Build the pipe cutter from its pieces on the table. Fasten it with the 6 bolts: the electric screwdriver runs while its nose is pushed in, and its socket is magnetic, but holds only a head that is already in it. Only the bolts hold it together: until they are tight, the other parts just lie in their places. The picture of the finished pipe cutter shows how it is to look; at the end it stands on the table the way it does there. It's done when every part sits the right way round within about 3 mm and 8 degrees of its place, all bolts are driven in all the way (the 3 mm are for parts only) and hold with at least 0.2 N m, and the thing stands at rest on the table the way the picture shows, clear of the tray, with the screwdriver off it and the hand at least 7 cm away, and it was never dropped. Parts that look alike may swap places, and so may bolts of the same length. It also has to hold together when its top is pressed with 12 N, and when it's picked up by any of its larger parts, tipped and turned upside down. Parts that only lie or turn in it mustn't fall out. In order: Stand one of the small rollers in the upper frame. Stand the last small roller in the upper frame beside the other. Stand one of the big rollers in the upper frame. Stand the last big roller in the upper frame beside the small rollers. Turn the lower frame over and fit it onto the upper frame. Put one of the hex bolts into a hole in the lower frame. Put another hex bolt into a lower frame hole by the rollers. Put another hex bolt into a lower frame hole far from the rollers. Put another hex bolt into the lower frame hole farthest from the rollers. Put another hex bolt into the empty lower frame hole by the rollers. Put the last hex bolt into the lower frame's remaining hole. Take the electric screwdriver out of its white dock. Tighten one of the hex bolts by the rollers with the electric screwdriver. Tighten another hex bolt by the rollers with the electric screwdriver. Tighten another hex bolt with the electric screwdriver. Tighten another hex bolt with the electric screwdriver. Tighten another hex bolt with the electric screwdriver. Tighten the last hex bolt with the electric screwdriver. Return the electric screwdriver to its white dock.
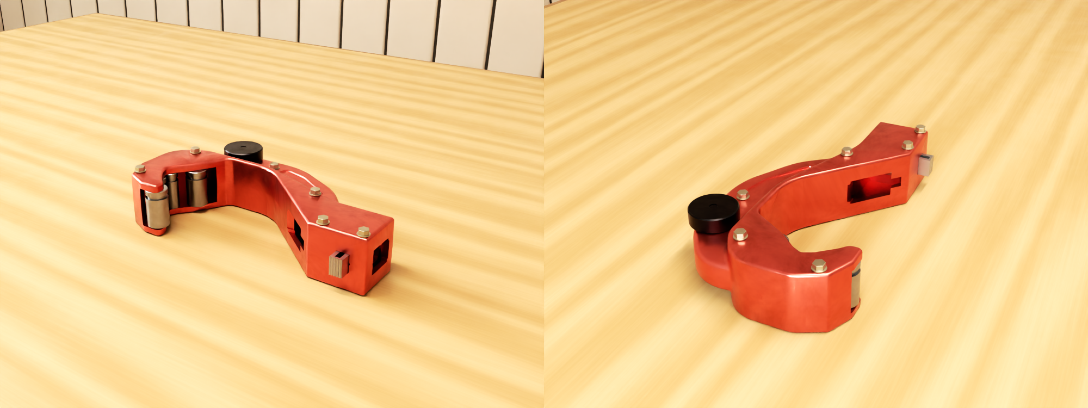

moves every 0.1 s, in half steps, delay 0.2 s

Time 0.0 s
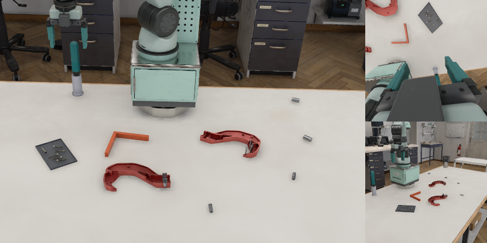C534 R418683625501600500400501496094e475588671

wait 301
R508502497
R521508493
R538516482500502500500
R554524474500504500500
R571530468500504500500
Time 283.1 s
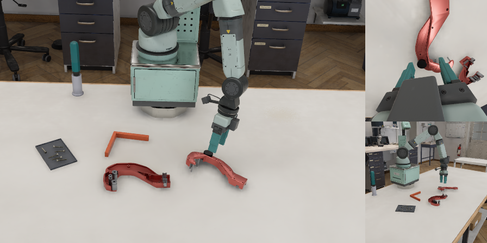C534 R544756592482598488456481412065e537624627

R499510498
hold
R500500500
hold
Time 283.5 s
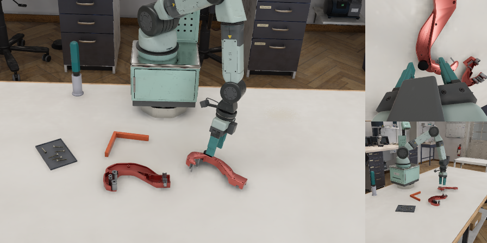C534 R543760593481597488456480412065e540627626

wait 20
R500502500
R501512497
R502520495
R501526496
R501528497
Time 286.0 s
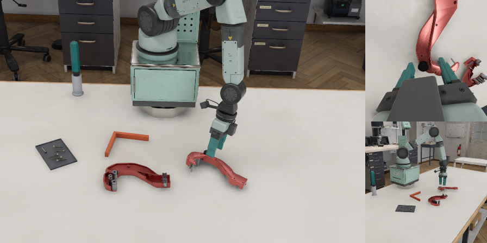C534 R543762593481597488456481412065e541628626

R502528499
R502526499
R501522497
R499516498
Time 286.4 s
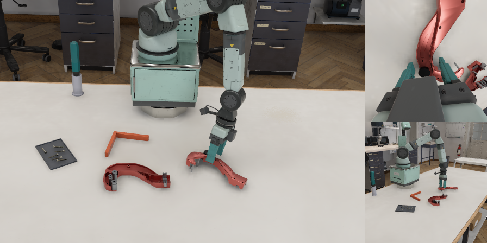C534 R543768592481597488456480412065e543633624

hold
R500502500
R500500500500500500460
R500500500500500500460
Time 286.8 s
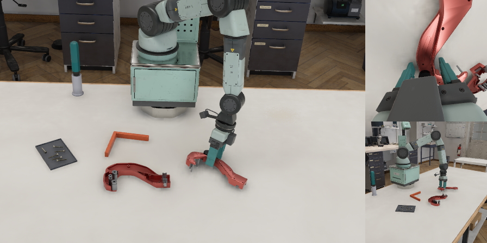C534 R543771592481597488456480412065e545636623

R500500500500500500460
R500500500500500500460
R500500500500500500490
R500500500500500500490
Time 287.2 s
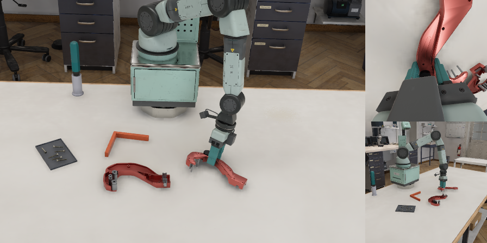C534 R543771592481597488456480412042e545636623

R500500500500500500490
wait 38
R500496500
R500484500
R499468498
R499448498
R490436495499498498500
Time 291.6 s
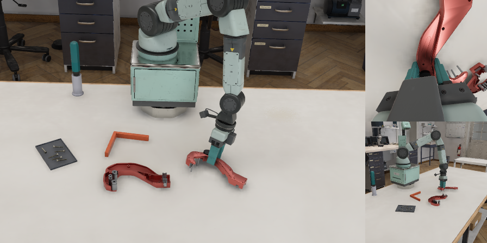C534 R543770592481597488456481412042e544635623

R468428493502492495500
R445428490508486493500
R428434483510484492500
R416446479512480492500
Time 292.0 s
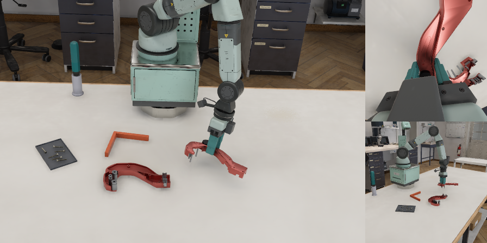C534 R541759592482598488457482411042e535624625

R403456479512478492500
R401468480512478492500
R405480479508476493500
R406492476506476494500
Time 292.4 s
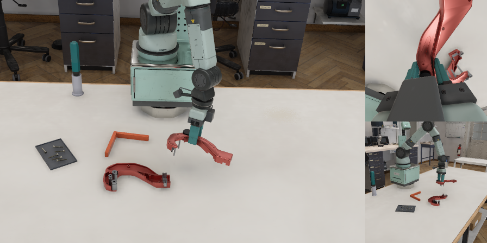C534 R522745588491599495472493404042e508613621

R405502477505476496500
R405512477502476495500
R412520479501478496500
R424526483499480496500
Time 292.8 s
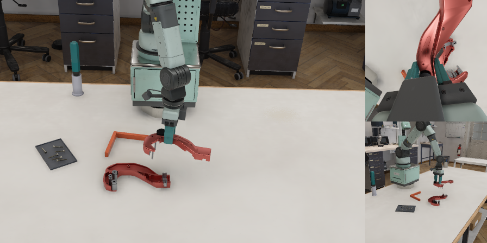C534 R502743583496600500489500401042e485613618

R436530487497484497500
R454528489497488499500
R474520492500494500500
R488514496
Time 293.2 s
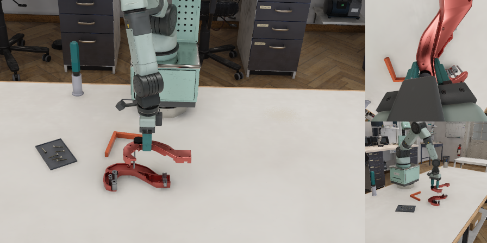C534 R485749580500600500505500400042e470618616

R495506498
hold
R500498500499498498500
hold
